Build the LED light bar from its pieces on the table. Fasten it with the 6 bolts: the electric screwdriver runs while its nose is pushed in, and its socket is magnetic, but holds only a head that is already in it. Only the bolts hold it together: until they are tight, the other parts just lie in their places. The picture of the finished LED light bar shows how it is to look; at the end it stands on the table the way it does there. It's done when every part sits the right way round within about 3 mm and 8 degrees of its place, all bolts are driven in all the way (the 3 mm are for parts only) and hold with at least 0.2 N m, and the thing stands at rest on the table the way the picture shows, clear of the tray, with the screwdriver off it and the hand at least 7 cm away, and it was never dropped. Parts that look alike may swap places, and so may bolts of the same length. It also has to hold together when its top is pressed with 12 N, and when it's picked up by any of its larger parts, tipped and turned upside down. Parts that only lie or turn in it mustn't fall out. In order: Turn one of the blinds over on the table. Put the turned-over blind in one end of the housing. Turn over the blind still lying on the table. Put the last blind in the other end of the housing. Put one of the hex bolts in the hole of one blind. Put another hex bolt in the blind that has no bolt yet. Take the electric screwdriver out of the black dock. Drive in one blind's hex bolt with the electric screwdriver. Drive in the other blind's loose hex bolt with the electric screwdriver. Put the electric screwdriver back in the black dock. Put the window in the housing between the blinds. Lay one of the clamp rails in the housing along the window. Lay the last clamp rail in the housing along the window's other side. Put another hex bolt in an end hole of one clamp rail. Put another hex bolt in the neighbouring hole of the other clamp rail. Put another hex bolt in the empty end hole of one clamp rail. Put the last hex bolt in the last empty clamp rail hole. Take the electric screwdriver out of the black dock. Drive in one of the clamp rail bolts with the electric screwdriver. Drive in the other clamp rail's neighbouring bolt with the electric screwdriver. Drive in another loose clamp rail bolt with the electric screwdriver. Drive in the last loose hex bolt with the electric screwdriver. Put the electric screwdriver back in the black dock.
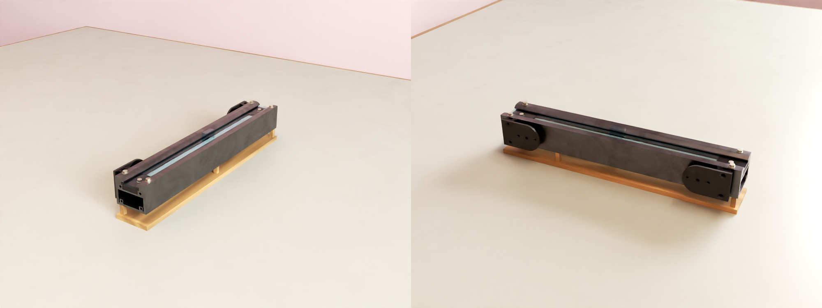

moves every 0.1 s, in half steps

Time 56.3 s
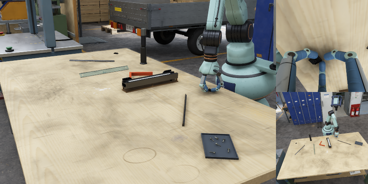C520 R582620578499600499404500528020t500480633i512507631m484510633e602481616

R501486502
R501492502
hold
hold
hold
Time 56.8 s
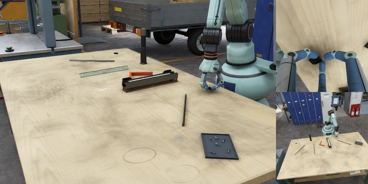C520 R582618578499600499404500528020t500480633i512507631m484510633e603480617

hold
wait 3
R500498500501490502500
R502496499501476506500
R502496499502460510500
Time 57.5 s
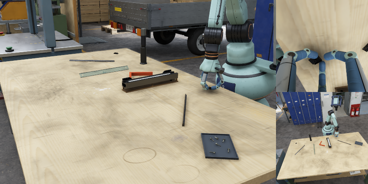C520 R582617578496600499401497515020t500480633i512507631m484510633e604480618

R501496502504446514500
R501496502505440515500
R503494501507438517500
R503494501511438515500
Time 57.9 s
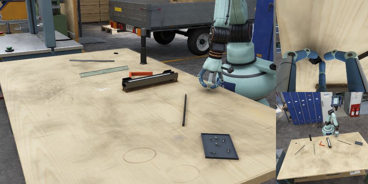C520 R583616578485599500406486470020t500480633i512507631m484510633e607479618

R502492499512438517500
R502492499513440516500
R503492501515440515500
R501490502517442514500
